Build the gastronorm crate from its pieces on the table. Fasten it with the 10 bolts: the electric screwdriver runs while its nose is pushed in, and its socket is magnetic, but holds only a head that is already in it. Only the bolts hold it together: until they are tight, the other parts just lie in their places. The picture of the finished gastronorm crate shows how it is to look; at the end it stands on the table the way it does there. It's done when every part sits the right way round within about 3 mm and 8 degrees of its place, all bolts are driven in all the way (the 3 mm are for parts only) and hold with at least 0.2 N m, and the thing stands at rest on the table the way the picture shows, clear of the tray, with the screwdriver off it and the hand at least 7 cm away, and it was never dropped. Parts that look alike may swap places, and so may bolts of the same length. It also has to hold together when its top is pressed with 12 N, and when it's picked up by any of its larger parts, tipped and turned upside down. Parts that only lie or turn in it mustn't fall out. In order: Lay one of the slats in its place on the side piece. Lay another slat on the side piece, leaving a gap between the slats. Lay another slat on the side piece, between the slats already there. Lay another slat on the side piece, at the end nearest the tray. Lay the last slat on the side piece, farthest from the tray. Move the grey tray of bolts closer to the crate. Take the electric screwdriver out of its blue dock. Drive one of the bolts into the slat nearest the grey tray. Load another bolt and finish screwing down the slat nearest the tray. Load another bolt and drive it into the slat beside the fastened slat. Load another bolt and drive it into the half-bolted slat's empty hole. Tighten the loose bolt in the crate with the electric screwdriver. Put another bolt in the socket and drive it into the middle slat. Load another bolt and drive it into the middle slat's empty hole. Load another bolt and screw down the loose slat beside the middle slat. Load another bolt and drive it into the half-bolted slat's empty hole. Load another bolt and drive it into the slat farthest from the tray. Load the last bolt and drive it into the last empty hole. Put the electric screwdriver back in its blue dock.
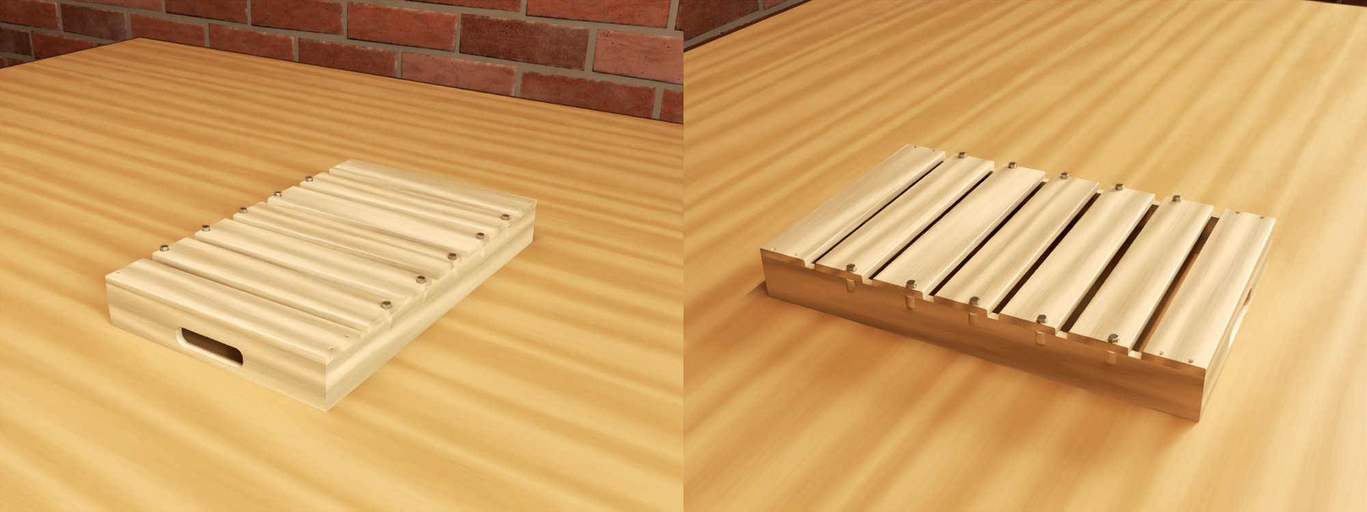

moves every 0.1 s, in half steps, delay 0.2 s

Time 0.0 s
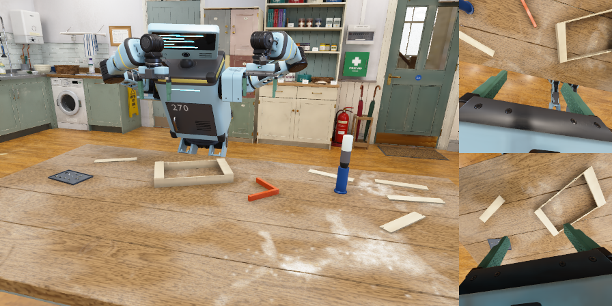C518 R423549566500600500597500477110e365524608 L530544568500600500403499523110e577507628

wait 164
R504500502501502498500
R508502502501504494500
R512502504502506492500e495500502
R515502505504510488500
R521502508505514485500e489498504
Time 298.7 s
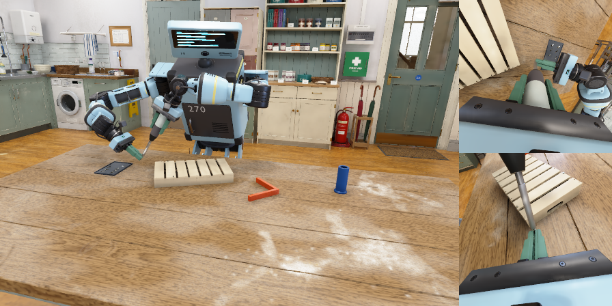C518 R406612561577561483478500403002e335565641 L424579556450586513416449519036e528541557

L496506503
L496506504
L496506504
L496508504
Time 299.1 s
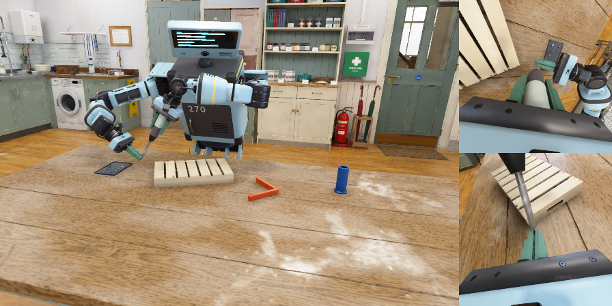C518 R406612561577561483478501403002e335565641 L424580556450586513416449519036e527541557

L496508504
L496510504
L494510504
L496512503
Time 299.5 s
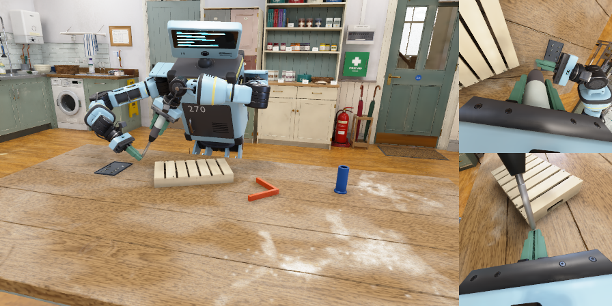C518 R405613561577562483478501403001e335565641 L424580556450586512416449519036e527541557

hold
hold
L499502502
L500498500
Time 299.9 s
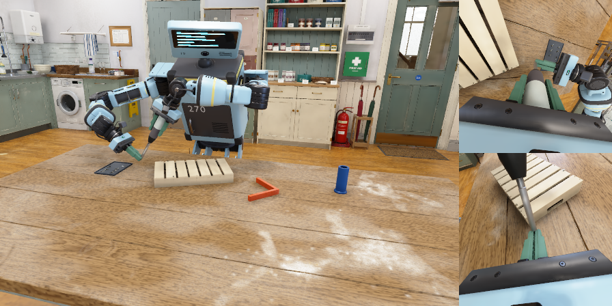C518 R405613561577562483478501403002e335565641 L423581556450586512417448519036e527542557

L500498500
L502496501
L503494499
L503494499
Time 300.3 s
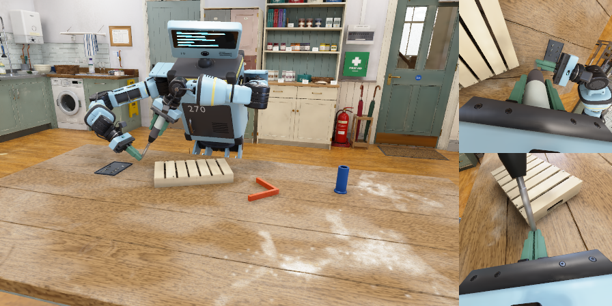C518 R406613561577562483478501403001e335565641 L423581556450586513416449519036e527542557

hold
hold
hold
hold
hold
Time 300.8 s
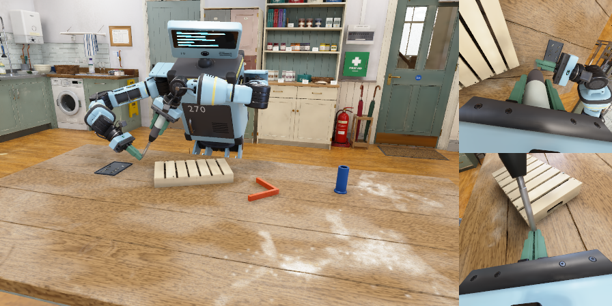C518 R406612561577561483478500403001e335565641 L424580556450586513416449519036e527542557

hold
hold
L502496501
hold
hold
L500496500
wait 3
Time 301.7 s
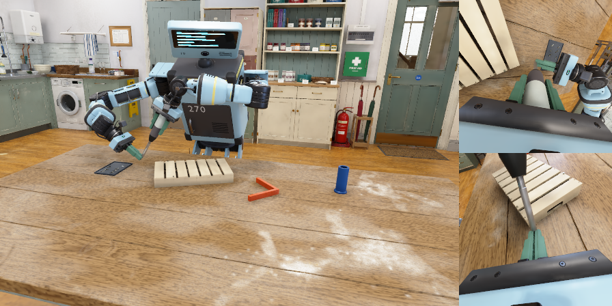C518 R406612561577561483478500403001e335565641 L424580556450586513416449519036e527541557

hold
hold
hold
R500502500500500500524 L500498500
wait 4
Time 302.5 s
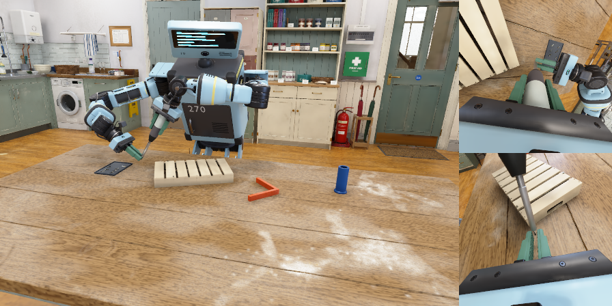C518 R406612561577561483478501403017e335565641 L424580556450586513416449520036e527541557

hold
hold
hold
hold
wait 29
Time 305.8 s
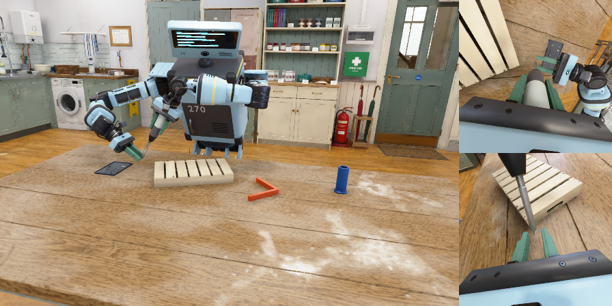C518 R406612561577561483478500403025e335565641 L424580556450586513416449519036e527541557

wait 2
R499500502 L502498501
R487490504 L511486501
R472478506499498502485 L523468503499500497500
R467480503491488518500 L542462515495500479500
R470494503481474537500 L559468530489500456500
R474502503475462550500 L563472539488500444500
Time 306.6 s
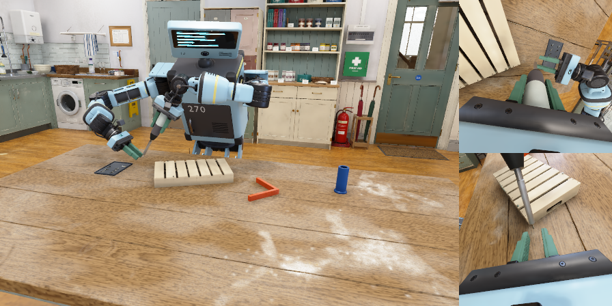C518 R403610562577561483478500402023e334564643 L426577556451586512416449520036e529540557

R476506503473454554500 L562476541488500444500e462426517
R478506500474448552500 L551482532490500457500
R478506500476444546500 L537486523493500470500
R480506499481442542500e508480471 L520492513497500483500
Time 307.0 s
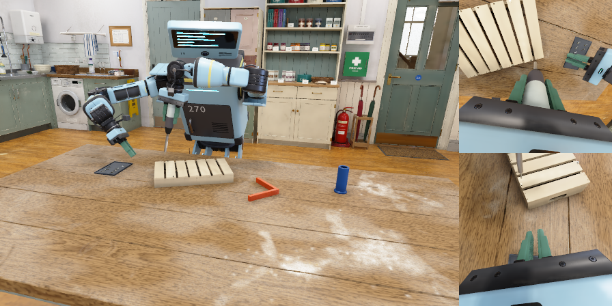C518 R397610562557581488508480402010e334559639 L439571563485599504404484523036e524525559

R478504500484440537500
R479504501486438531500
R480504499488438528500 L500496500
R480504499489438526500
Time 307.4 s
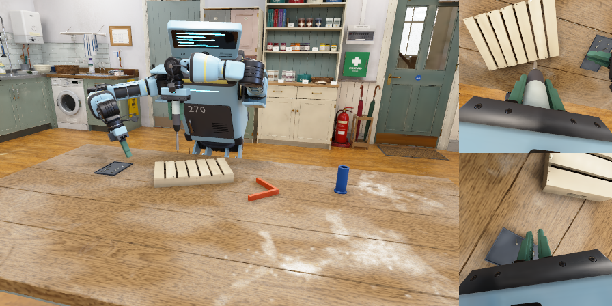C518 R392611562533594494555476420010e336555633 L444569567499600501403499523036e521521560

R480504499491438522500
R483504498493438519500e507488486
R483504498495436515500
R483504498495436513500
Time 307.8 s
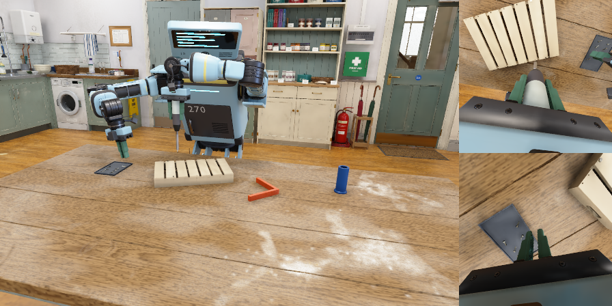C518 R387612562516599497589484457010e338554629 L444569567499600501403499523036e521521560

R482506500498436513500
R483502498497436510500
R485502499498436508500
R485504499499436506500e499492497
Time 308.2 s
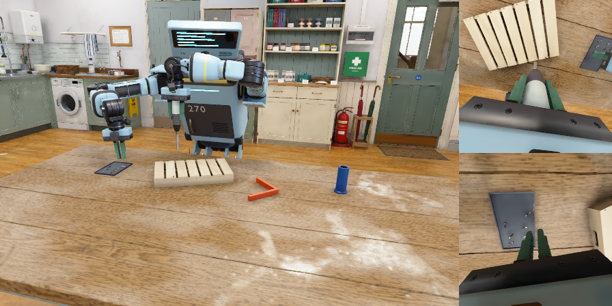C518 R384613561507600499600494504010e339553627 L444569567499600501403499523036e521521560

R485504499500436504500
R485502499498434504500
R486500497498434504500
R485502499499436502500
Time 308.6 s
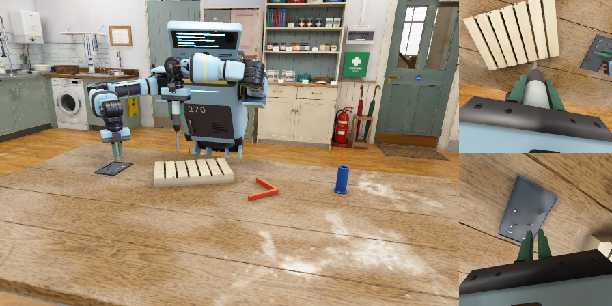C518 R380614561502600501586498550010e339552627 L444569567499600501403499523036e521521560

R485504499501436503500e499492502
R483504498501436503500
R487502495499436502500
R486504497500436500500
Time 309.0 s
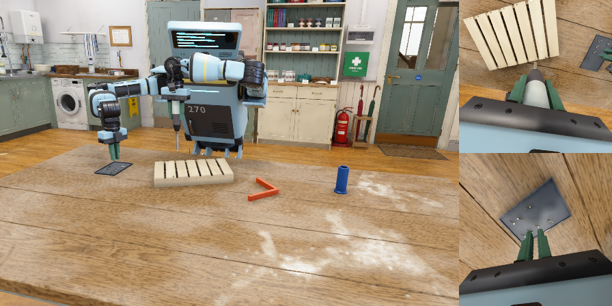C518 R377614561500600501552500585010e339551627 L444569567499600501403499523036e521521560

R486502497500434500500
R485502499500434500500
R485504499500436500500e497494505
R487504498500442500500
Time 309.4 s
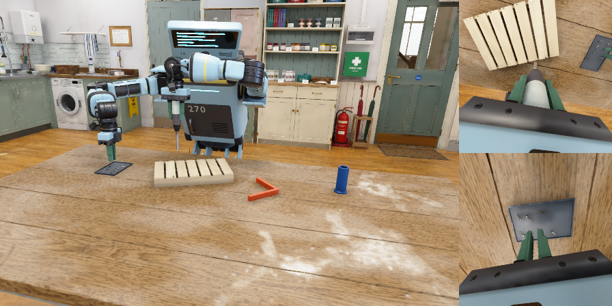C518 R374615560499600500506500600010e339551628 L444569567499600501403499523036e521521560

R489502499500448500500
R492502498500460500500
R494500499498472499500
R498500499500484500500
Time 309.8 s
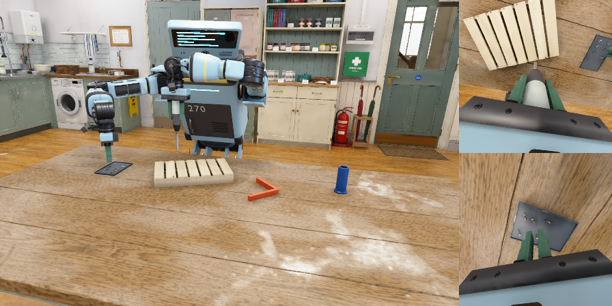C518 R371615560499600500462499593010e338550629 L444569567499600501403499523036e521520561

R500500500500494500500
R500500500
hold
hold
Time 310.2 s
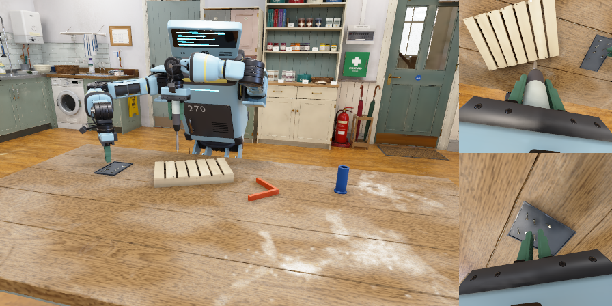C518 R370615559500600500450500586010e338551629 L444569567499600501403499523036e521520561

hold
hold
hold
hold
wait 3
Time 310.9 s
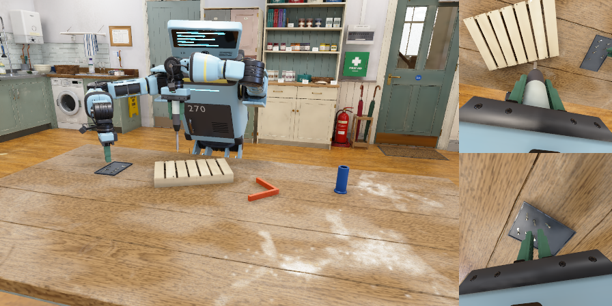C518 R370615559500600500450500587010e338551629 L444569567499600501403499523036e521520561

hold
hold
hold
hold
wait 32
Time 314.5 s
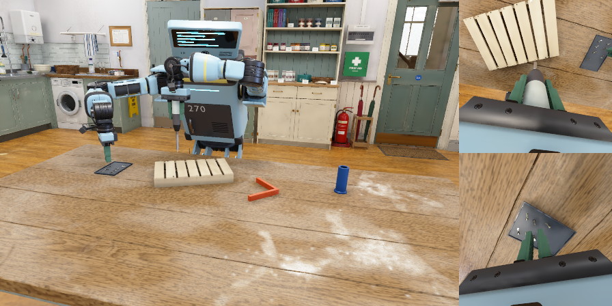C518 R370615559500600500450500587010e338551629 L444569567499600501403499523036e521520561

hold
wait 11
R500510500 L502510501
R498526499 L502528501
R496534498500502500500 L502534501
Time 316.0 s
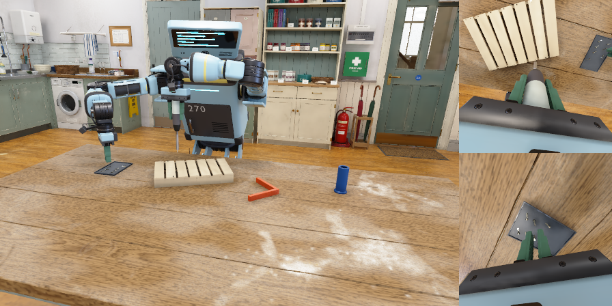C518 R370615559500600500450500587010e338551629 L444569567499600501403499523036e521520561

R496530498 L500528500
R498524499 L500520500
R500518500 L502514501
R500514500 L502510501
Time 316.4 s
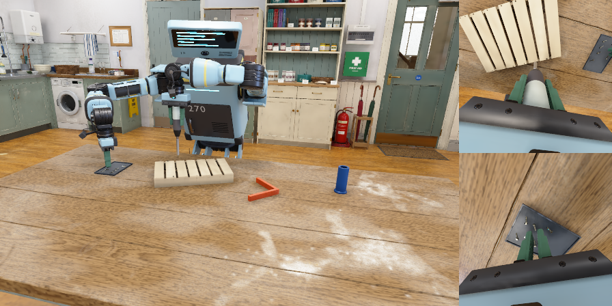C518 R370622559500600500451500587010e339553629 L444576567499600501403499523036e521524560

R500512500 L500510500
R500510500
hold
L500498500
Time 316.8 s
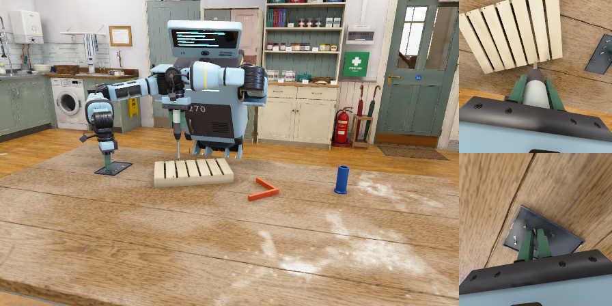C518 R370625559500600500451500587010e339555628 L444579567499600501403499523036e521526559

hold
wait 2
R499502502500502500490 L499498502
L499500502
L499502502
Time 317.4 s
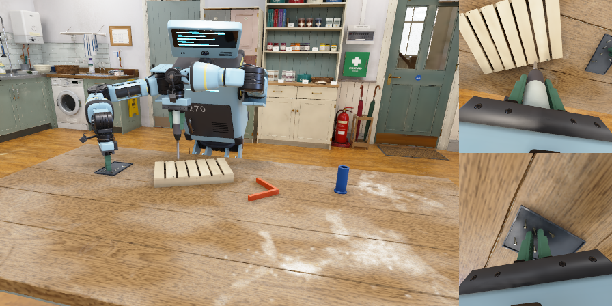C518 R370625559500600500451500587010e339555628 L444579567499600501403499523036e521526559

L499502502
hold
L500500500
L500502500
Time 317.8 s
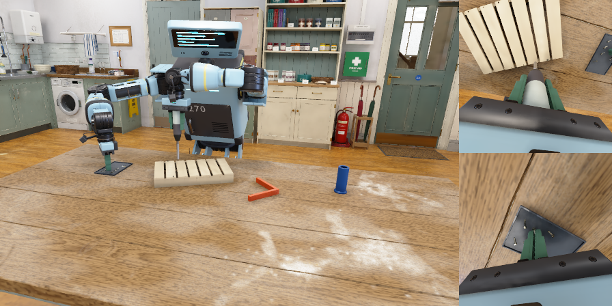C518 R370625559500600500451500587002e339555629 L444580567499600501403499523036e521526559

L500504500
L500504500
L499502502
hold
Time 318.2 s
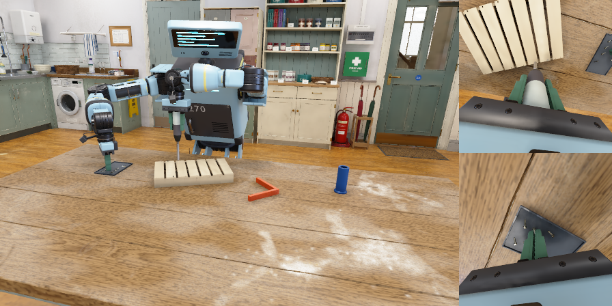C518 R370625559500600500451500587002e339555629 L444581567499600501403499523036e521527559

R500502500 L497502501500500500500
L498502499
L499502497
L502502496
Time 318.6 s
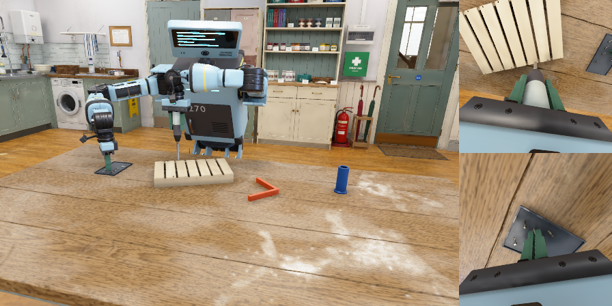C518 R370625559500600500451500587002e339555629 L444581567500600501403500523036e521527559

L504502497
Le504494500
L504502500
L503502504
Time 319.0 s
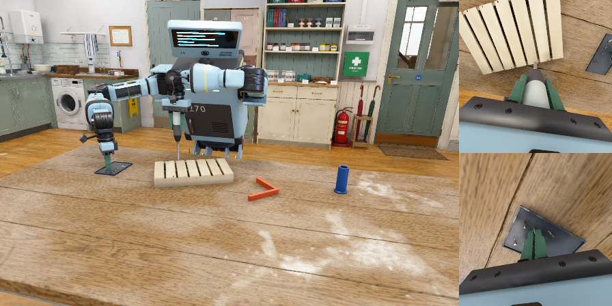C518 R370625559500600500451500587002e339555629 L445581567499600502403499523036e521527559

L502502505
L497502505
L494502504
L493502501
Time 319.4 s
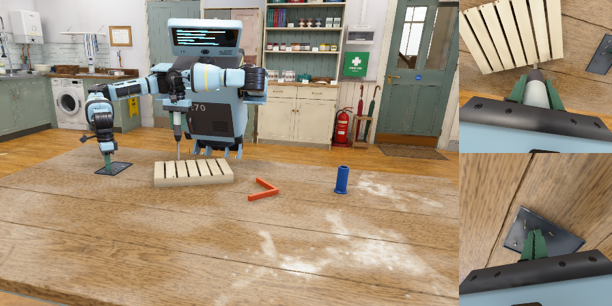C518 R370625559500600500451500587002e339554628 L445581567498600500403498523036e522526559

L495502497
L496502496
L498502495
L503502495
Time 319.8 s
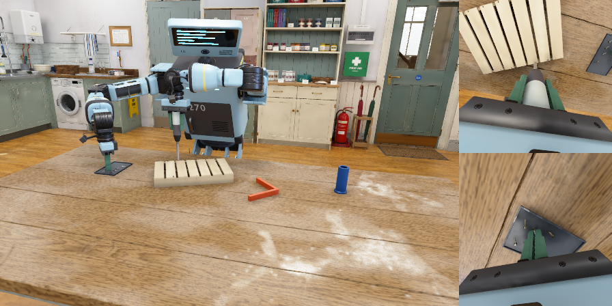C518 R370625559500600500451500587002e339554628 L444581567500600501403500523036e520526559

L504502496
L505502498
L505502503
hold
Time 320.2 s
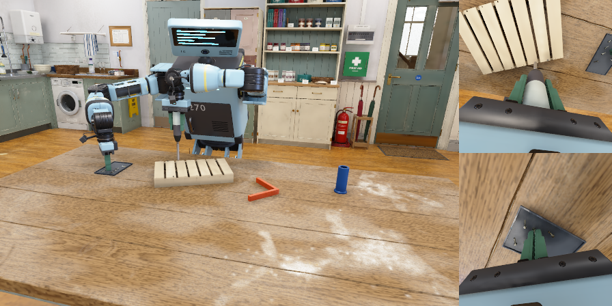C518 R370625559500600500451500587002e339554628 L444581567499600502403499523036e521526559

hold
L502502501
hold
hold
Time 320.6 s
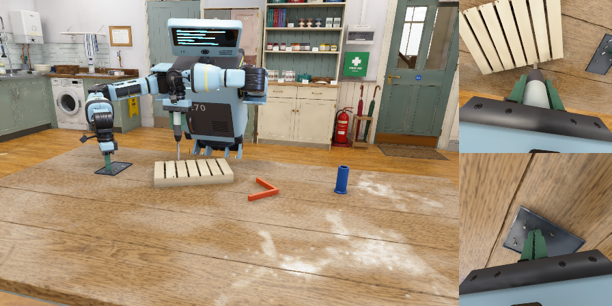C518 R370625559500600500451500587002e339554628 L445581567498600501403498523036e522526559

hold
hold
hold
hold
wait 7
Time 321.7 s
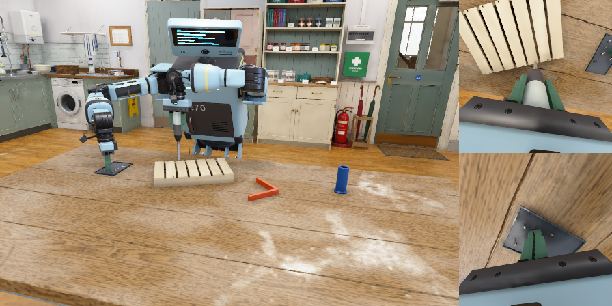C518 R370625559500600500451500587002e339554628 L445581567498600501403498523036e522526559

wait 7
R500496500
R502478501 L498502499
R504456500500502500500 L496504500
R513448500500512500500
R523452503500524500500 L500506500
R524468501500544500500 L500508500
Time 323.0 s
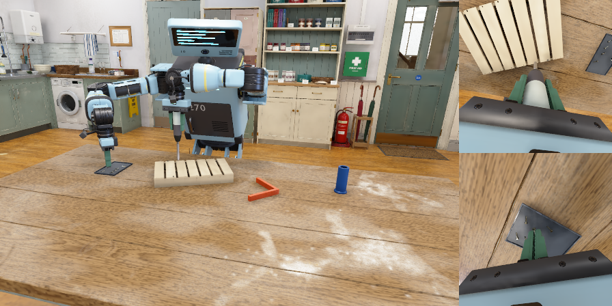C518 R370619559500600500453500588002e339552629 L444581567499600501403499523036e522526559

R522482500500560500500 L500508500
R521492502502564501500e505496489
R526494502500564500500
R529496501500566500500 L500506500
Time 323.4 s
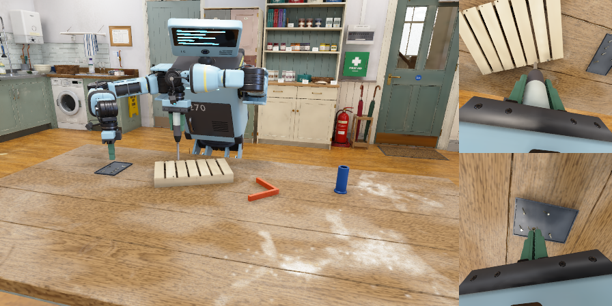C518 R375613560499600500487500599002e339551628 L444581567499600501403499523036e521527559

R529498501501566498500
R529500501501566498500
R530500502501566498500e507500490
R532500503501566498500
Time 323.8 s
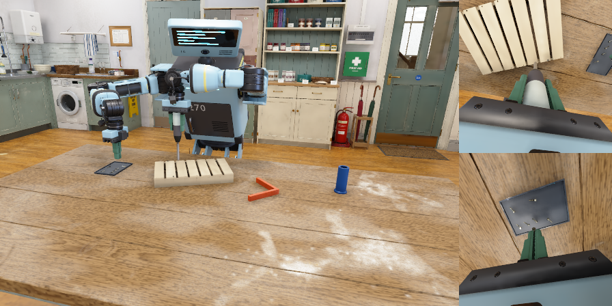C518 R381612560499600500536500593002e340551626 L444582567499600501403499523036e521527559

R531498500501566498500
R530500502501566498500
R530498502500566496500
R530498502500566496500e504502493
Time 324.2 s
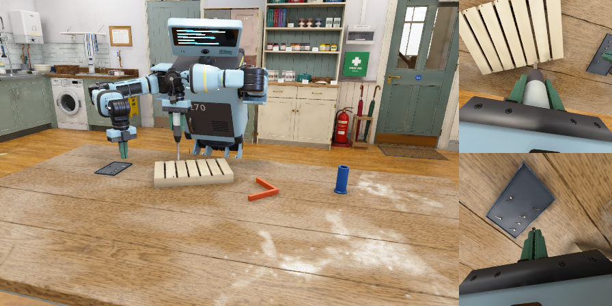C518 R388612560501600501576499565002e342552623 L444582567499600501403499523036e521526559

R533500501501566494500
R533500501502566492500
R533498501503566490500
R532500503504566488500
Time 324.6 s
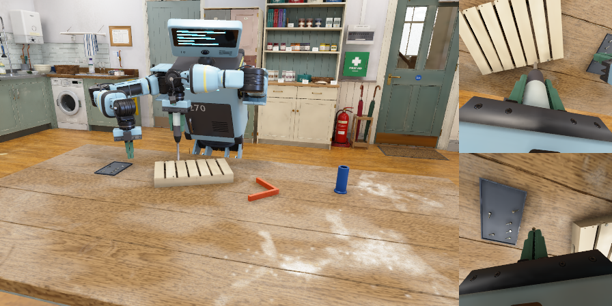C518 R395612561504600500598496521002e344553621 L444582567499600501403499523036e521527559

R533500501504564488500e503506499
R533498501505564485500
R535500502506566483500
R535500502508566479500
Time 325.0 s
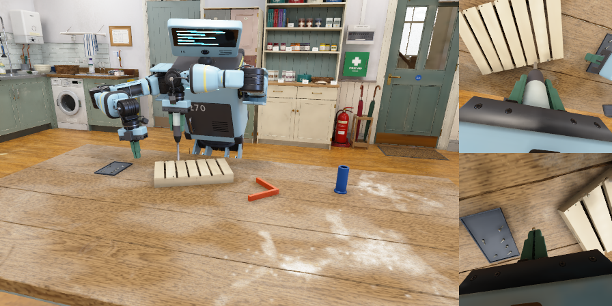C518 R402611561512599498595488472002e345555621 L444582567499600501403499523036e521527559

R536498500510564476500
R536498500512564472500e494512512
R536498500514562469500
R538496501516560463500
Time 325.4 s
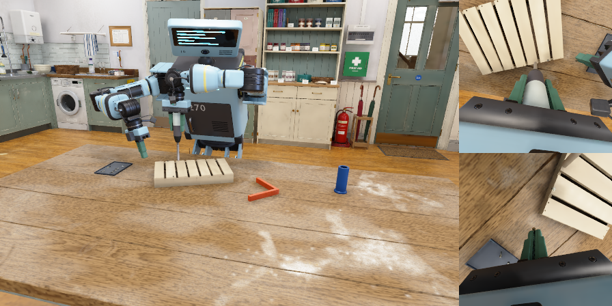C518 R410611562527596495567478430002e344559622 L444582567499600501403499523036e521527559

R538496499518560460500
R537496498523558455500
R538496499525556450500
R539496498529552443500
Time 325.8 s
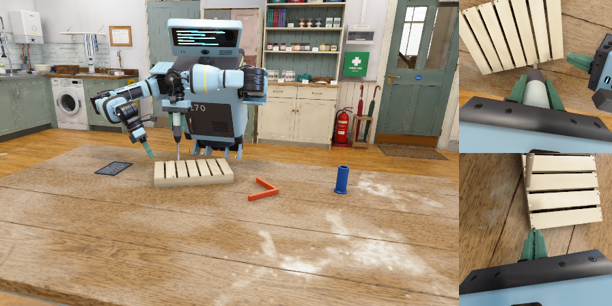C518 R418610562549587490522477405002e343563626 L444582567499600501403499523036e521527559

R543496495529544443500e499534529
R552504490520528461500
R558512491509512482500
R545514496503504495500
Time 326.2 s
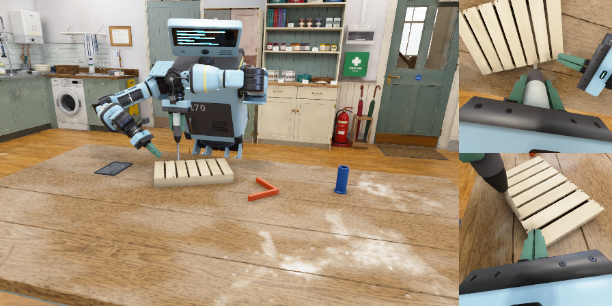C518 R428610561575564484481497402002e342570633 L444582567499600501403499523036e521527559

R521512497
R511512496
R511514496
R511514496
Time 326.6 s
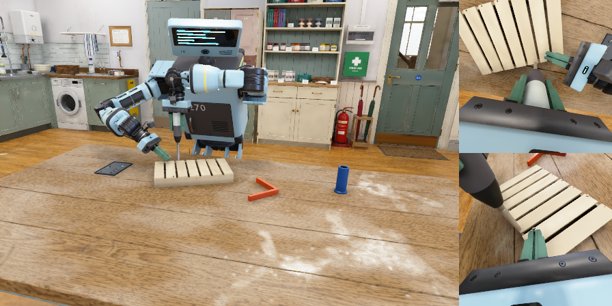C518 R436612560577561483478501402002e345574630 L444582567499600501403499523036e521527559

R510514498
hold
hold
hold
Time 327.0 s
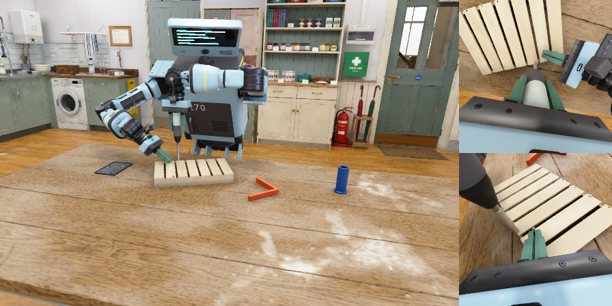C518 R438614559577561482478500402002e347576629 L444582567499600501403499523036e521527559

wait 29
L500502500
L501496498
L501490498
L500486500
L500482500
